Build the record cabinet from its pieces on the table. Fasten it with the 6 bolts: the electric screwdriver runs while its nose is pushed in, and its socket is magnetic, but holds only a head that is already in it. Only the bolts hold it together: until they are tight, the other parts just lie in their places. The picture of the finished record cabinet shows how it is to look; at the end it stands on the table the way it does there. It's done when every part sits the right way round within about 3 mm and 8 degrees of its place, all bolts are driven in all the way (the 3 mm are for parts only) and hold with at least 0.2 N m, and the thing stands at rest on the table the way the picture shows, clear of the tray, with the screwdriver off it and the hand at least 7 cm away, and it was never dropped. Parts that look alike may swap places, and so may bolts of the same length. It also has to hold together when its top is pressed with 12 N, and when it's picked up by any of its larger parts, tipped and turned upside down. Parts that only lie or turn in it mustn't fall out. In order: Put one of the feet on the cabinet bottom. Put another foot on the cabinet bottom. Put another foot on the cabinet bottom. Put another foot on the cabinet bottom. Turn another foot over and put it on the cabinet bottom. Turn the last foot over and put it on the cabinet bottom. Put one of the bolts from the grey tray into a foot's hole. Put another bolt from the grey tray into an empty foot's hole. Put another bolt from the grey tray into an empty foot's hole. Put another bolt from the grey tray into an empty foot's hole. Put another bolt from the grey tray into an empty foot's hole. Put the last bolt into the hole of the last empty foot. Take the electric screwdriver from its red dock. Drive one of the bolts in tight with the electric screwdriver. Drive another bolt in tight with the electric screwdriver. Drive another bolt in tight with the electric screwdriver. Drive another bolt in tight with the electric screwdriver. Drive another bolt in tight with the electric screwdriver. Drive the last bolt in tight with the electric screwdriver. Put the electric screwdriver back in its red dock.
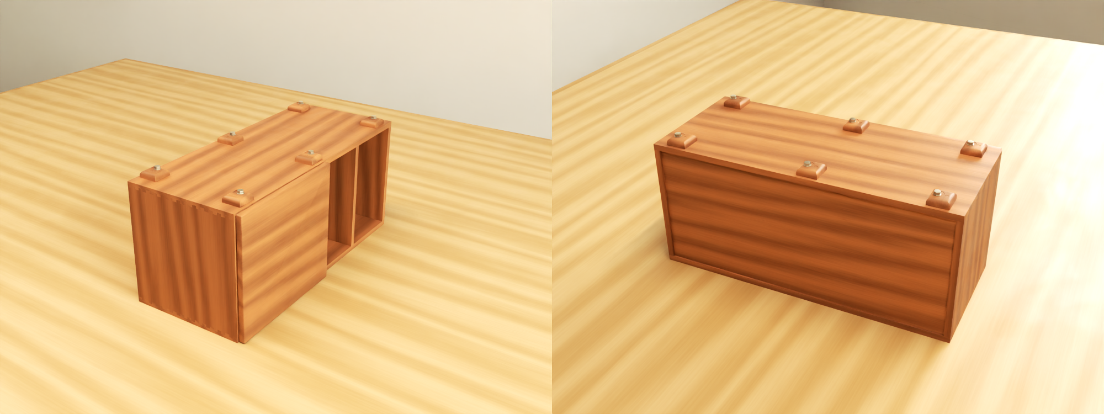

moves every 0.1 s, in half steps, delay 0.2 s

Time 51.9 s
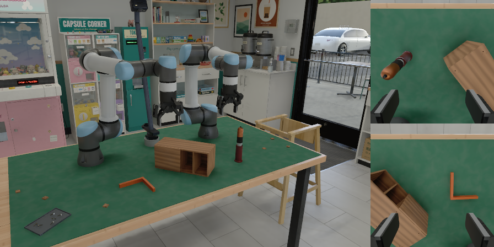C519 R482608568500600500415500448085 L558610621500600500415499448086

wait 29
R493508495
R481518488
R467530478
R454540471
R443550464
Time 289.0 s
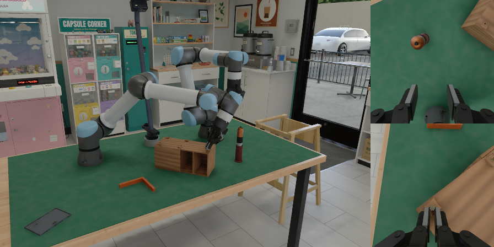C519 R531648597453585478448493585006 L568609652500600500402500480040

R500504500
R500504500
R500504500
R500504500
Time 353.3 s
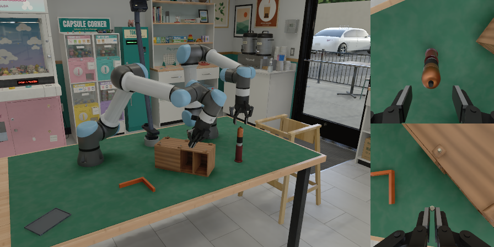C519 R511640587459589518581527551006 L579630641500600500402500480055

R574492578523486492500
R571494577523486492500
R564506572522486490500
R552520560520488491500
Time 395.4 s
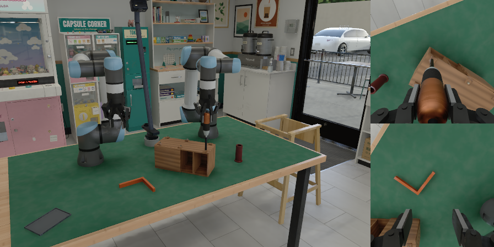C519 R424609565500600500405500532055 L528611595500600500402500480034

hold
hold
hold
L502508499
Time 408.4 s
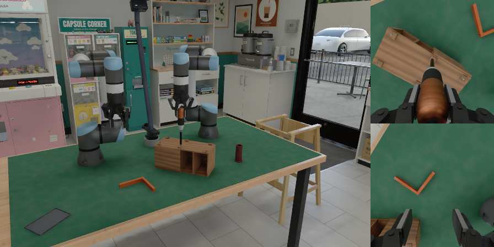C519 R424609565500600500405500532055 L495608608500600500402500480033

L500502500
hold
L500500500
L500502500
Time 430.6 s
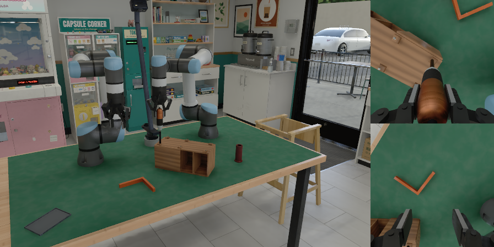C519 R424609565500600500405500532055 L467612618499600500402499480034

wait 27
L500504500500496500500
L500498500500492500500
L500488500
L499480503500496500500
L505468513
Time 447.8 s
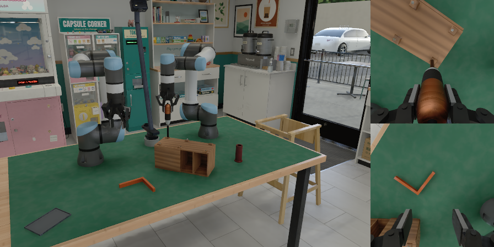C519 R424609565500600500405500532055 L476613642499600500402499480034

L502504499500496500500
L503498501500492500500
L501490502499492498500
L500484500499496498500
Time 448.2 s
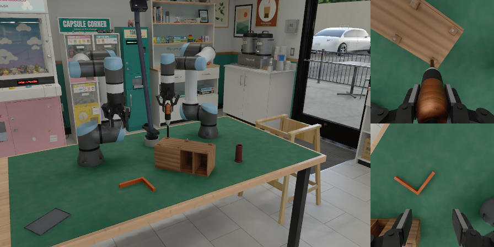C519 R424609565500600500405500532055 L476612642499600500402499478034

L505472497
L518458492
L537456484500502500500
L559462474
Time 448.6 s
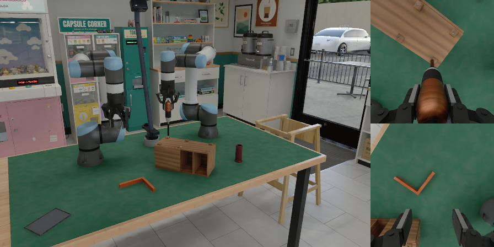C519 R424609565500600500405500532055 L477608642500600500403500476034

L572472468500504500500
L578484467
L575494466
L566502470500502500500
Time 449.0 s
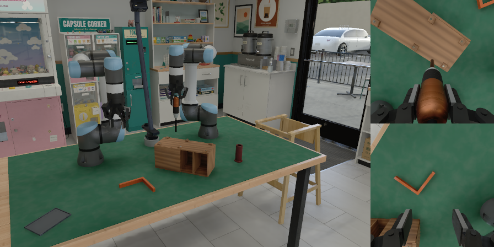C519 R424609565500600500405500532055 L490601636499600500402499478034

L553510477499504498500
L537518484
L522520490
L510520494
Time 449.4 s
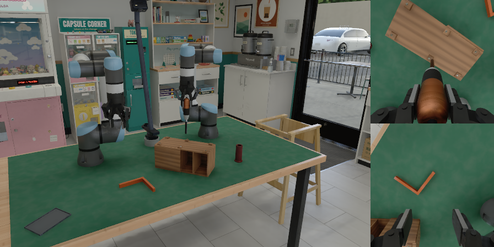C519 R424609565500600500405500532055 L503602630499600499402499480034

L503512498500500500500
L500504500
hold
hold
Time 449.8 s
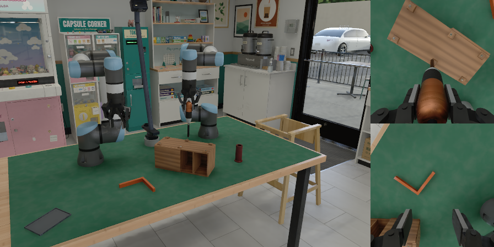C519 R424609565500600500405500532055 L505606629499600500402499480034

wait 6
L498502504
L497504506
L498506508
L499506507
L497506506
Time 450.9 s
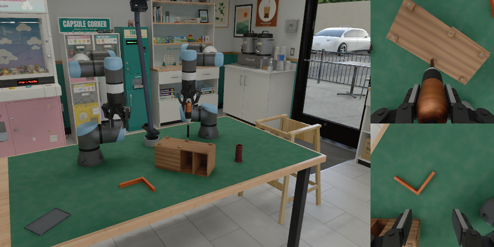C519 R424609565500600500405500532055 L505607630499600500402499480034

L497504506
L500504504
L501504502
L500502500
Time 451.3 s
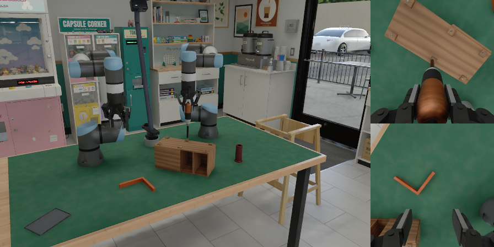C519 R424609565500600500405500532055 L504608631499600500402499480034

L500500500
L500502500
L500502500
L500502500
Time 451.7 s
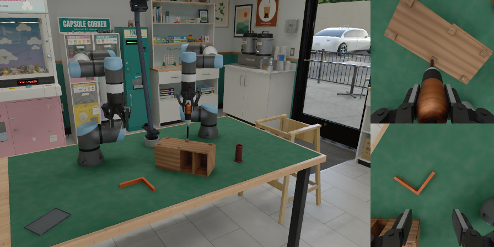C519 R424609565500600500405500532055 L505609632499600500402499480034

hold
L500502500
L500498500
hold
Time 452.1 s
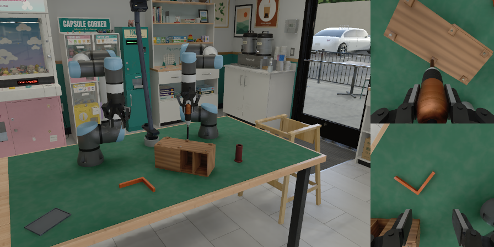C519 R424609565500600500405500532055 L505610631499600499402499480034

hold
hold
hold
hold
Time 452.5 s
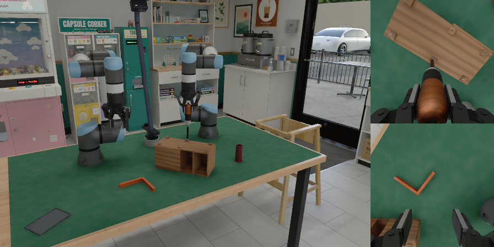C519 R424609565500600500405500532055 L505610631499600500402499480034

hold
hold
L500500500
hold
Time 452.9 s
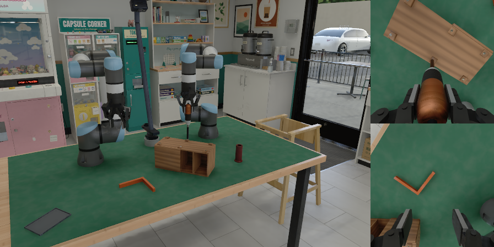C519 R424609565500600500405500532055 L504610631499600500402499480034

L500502500
L500504500
L500504500
hold
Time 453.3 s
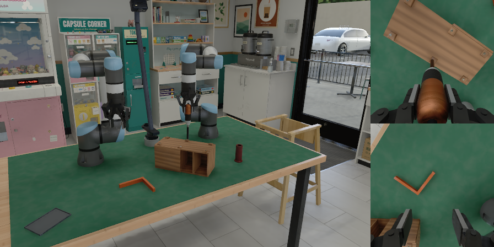C519 R424609565500600500405500532055 L504610631499600499402499480034

L500504500
hold
hold
L500504500
hold
L500506500
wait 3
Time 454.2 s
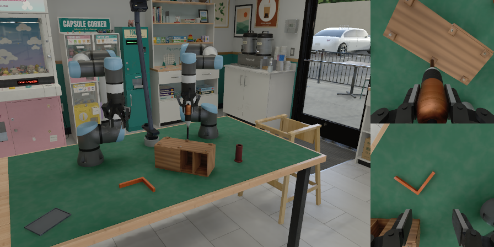C519 R424609565500600500405500532055 L504610631499600500402499480034

hold
L500506500
hold
L500506500
L500508500
hold
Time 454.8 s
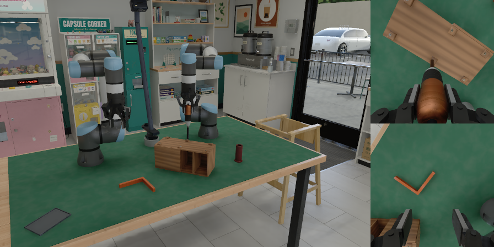C519 R424609565500600500405500532055 L504611631499600500402499480034

hold
hold
L500508500
hold
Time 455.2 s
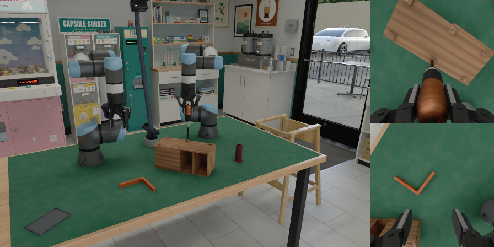C519 R424609565500600500405500532055 L504611631499600500402499480034

hold
hold
hold
hold
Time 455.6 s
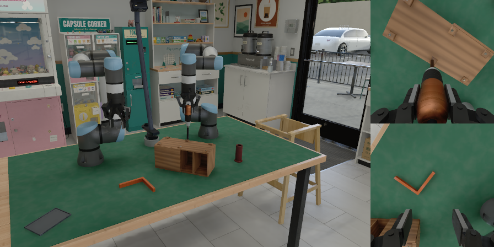C519 R424609565500600500405500532055 L504611631499600500402499480034

L500508500
hold
hold
hold
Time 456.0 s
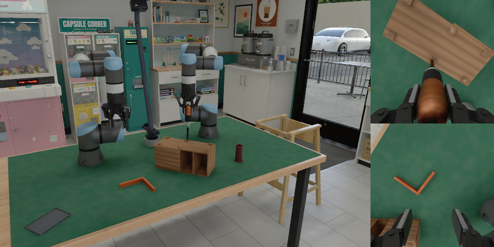C519 R424609565500600500405500532055 L504611631499600500402499480034

L500508500
hold
hold
hold
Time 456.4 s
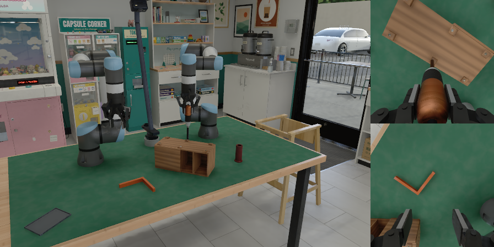C519 R424609565500600500405500532055 L504612631499600500402499480034

hold
L500508500
hold
hold
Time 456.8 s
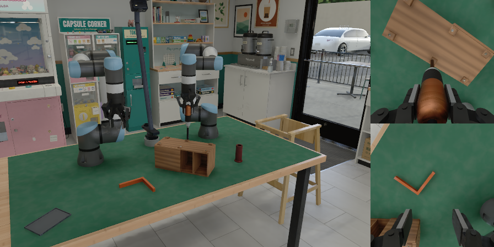C519 R424609565500600500405500532055 L504612631499600500402499480034

hold
hold
L500508500
hold
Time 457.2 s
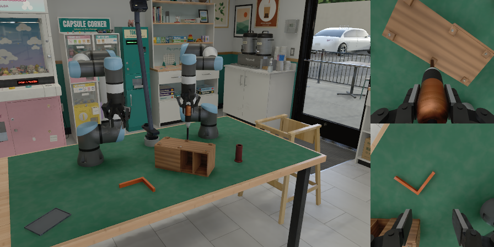C519 R424609565500600500405500532055 L504612631499600500402499480034

hold
hold
L500508500
hold
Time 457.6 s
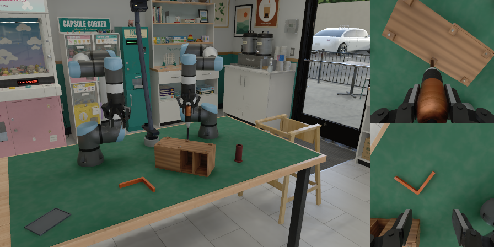C519 R424609565500600500405500532055 L504612631499600500402499480034

hold
L500508500
hold
hold
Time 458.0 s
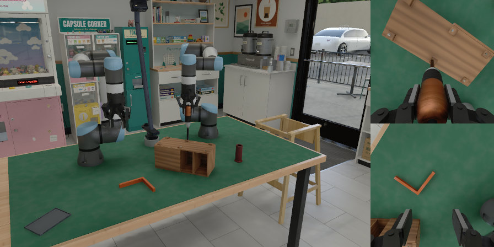C519 R424609565500600500405500532055 L504612631499600500402499480034

L499508498
hold
L500508500
hold
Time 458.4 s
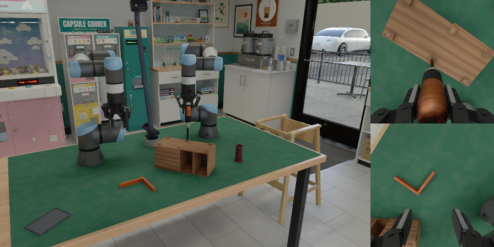C519 R424609565500600500405500532055 L504612631500600500402500480034

L500508500
hold
L500508500
hold
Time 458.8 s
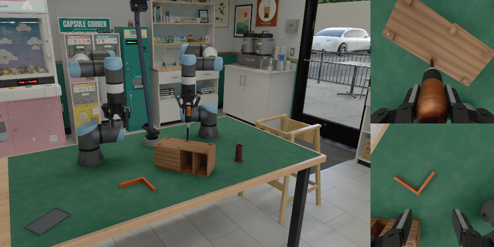C519 R424609565500600500405500532055 L504612631499600500402499480034

L500508500
hold
hold
hold
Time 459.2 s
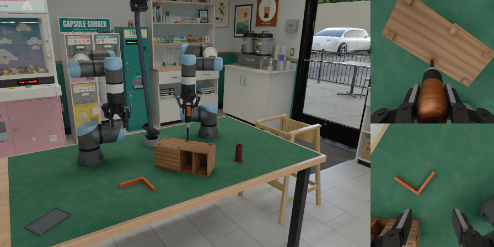C519 R424609565500600500405500532055 L504613631499600500402499480034

hold
hold
hold
hold
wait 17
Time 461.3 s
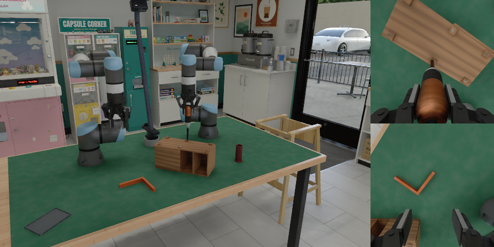C519 R424609565500600500405500532055 L504613631499600500402499480034

hold
hold
hold
hold
hold
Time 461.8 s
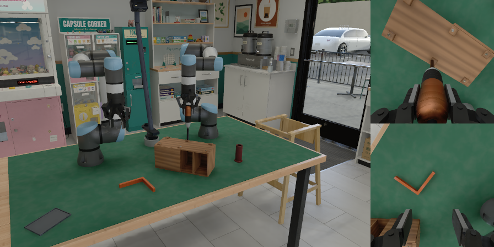C519 R424609565500600500405500532055 L504613631499600500402499480034

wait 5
L500500500500496500500
L500492500500492500500
L500484500500494500500
L505474502
L525462504
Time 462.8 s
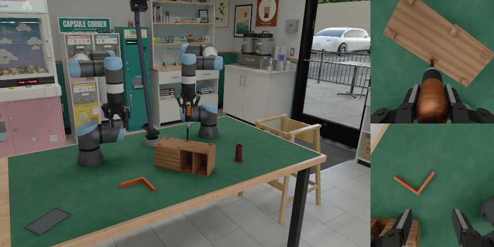C519 R424609565500600500405500532055 L504612631499600500403499477034

L550464506
L576472508
L595486510
L605498514502502499500
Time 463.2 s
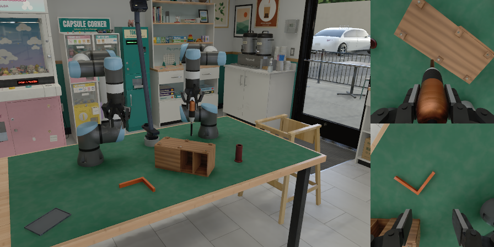C519 R424609565500600500405500532055 L512605632499600499403499476034

L606502513
L604508512
L605512511499502498500
L603514511
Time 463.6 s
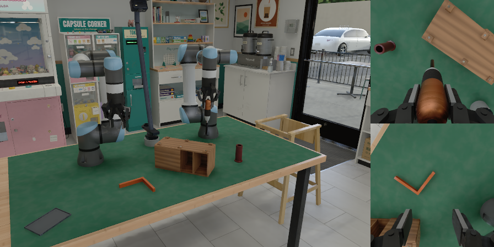C519 R424609565500600500405500532055 L534604635499600500403499477034

L604516512501502497500
L602520513
L601524512
L595532510499502498500
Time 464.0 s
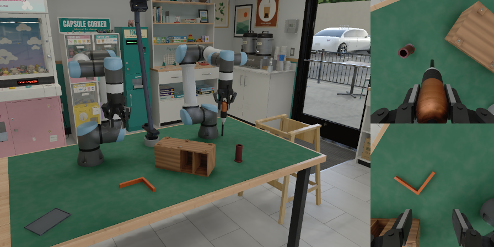C519 R424609565500600500405500532055 L557608638499600499402499479034

L588544510
L562566508
L535584505
L513590502
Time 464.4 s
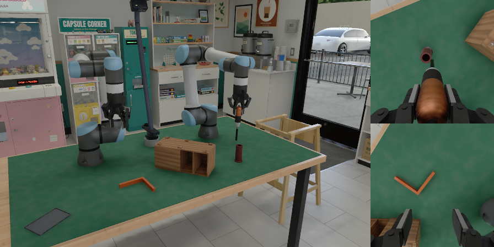C519 R424609565500600500405500532055 L577616640499600499402499480034

L500582500
L497570499
L497558499
L499542498
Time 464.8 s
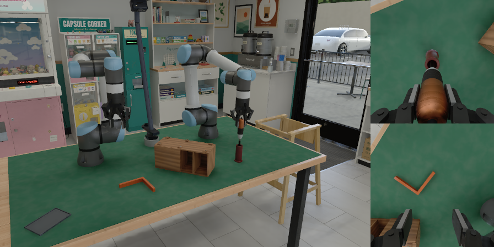C519 R424609565500600500405500532055 L579635640500600499402499480034

L499530498
L500516500
hold
hold
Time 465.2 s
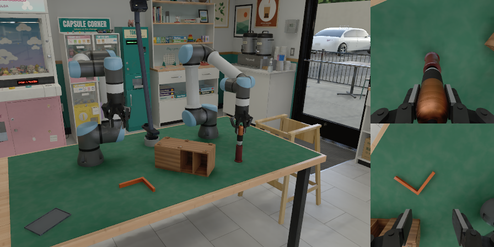C519 R424609565500600500405500532055 L579644640500600499402500480034

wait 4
L499500498
L500502500
L500506500
L500506500
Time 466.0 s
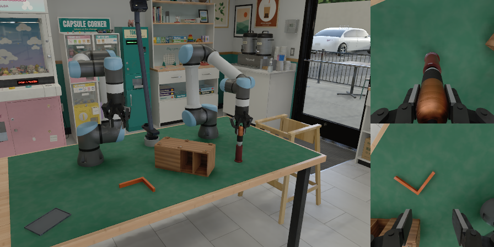C519 R424609565500600500405500532055 L579644640500600499402500480034

L500506500
L500504500
L500504500
L500504500
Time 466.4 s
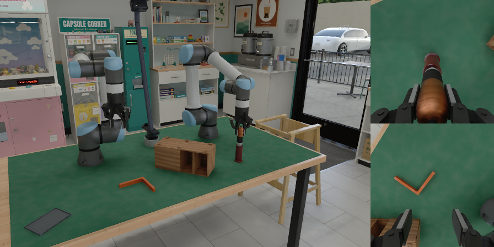C519 R424609565500600500405500532055 L579646640500600499402500480034

L500496500
hold
hold
L500500500
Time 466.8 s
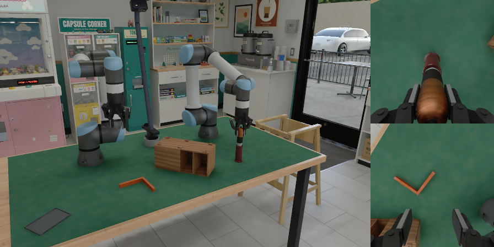C519 R424609565500600500405500532055 L579646640500600499402500480034

hold
hold
hold
L500500500500500500532
hold
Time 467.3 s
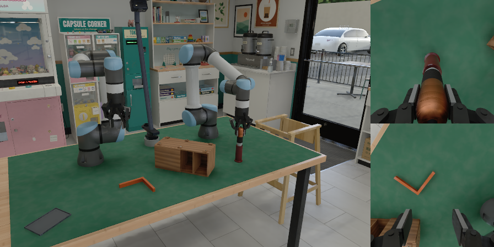C519 R424609565500600500405500532055 L579646640500600499402500480034

hold
L500500500
L500498500
L500486500
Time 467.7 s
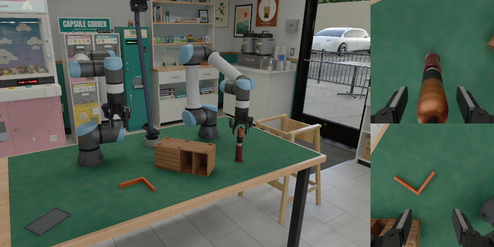C519 R424609565500600500405500532055 L579646640500600499402500480066

L500472500
L500454500
L500440500
L498434501
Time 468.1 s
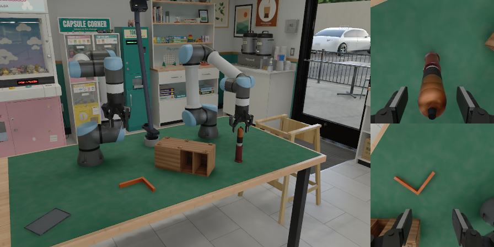C519 R424609565500600500405500532055 L579642640500600499402500480066

L500434500
L500440500
L502452499
L502466499
